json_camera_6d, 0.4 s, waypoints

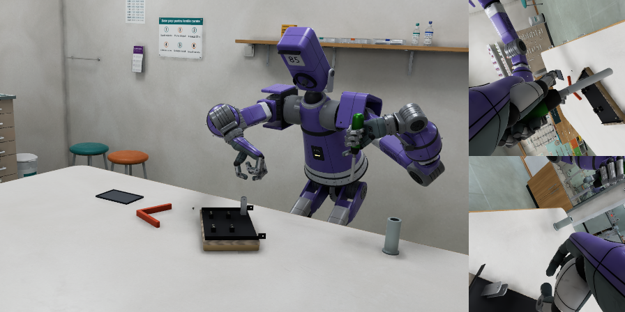R 48 79 1467, -10 99 -12, 99 8 -14, 5, tips 17 32 107, 18 61 108, 7 43 74, -10 40 66. L 328 -29 1385, -77 42 -48, 57 12 -81, 0, tips 66 -95 79, 21 -31 72, 5 -28 61, -10 -25 54. Base. Camera 1324, 4 -97 -23
{"right": {"position": [0.048, 0.079, 1.467], "rotation": [0.132, 0.128, 0.983, 0.986, 0.080, -0.143], "gripper": 0.005, "thumb": [0.017, 0.032, 0.107], "index": [0.018, 0.061, 0.108], "middle": [0.007, 0.043, 0.074], "ring": [-0.010, 0.040, 0.066]}, "left": {"position": [0.328, -0.029, 1.385], "rotation": [0.287, 0.898, 0.332, 0.573, 0.117, -0.811], "gripper": 0.000, "thumb": [0.066, -0.095, 0.079], "index": [0.021, -0.031, 0.072], "middle": [0.005, -0.028, 0.061], "ring": [-0.010, -0.025, 0.054]}, "base": [0.000, 0.000, 0.000]}

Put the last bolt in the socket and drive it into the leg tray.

{"right": {"position": [0.047, 0.079, 1.467], "rotation": [0.133, 0.128, 0.983, 0.986, 0.079, -0.144], "gripper": 0.005, "thumb": [0.017, 0.032, 0.107], "index": [0.018, 0.061, 0.108], "middle": [0.007, 0.043, 0.074], "ring": [-0.010, 0.040, 0.066]}, "left": {"position": [0.327, -0.030, 1.385], "rotation": [0.291, 0.896, 0.334, 0.573, 0.116, -0.811], "gripper": 0.000, "thumb": [0.065, -0.095, 0.080], "index": [0.022, -0.031, 0.066], "middle": [0.005, -0.032, 0.059], "ring": [-0.011, -0.029, 0.051]}, "base": [0.000, 0.004, -0.003]}
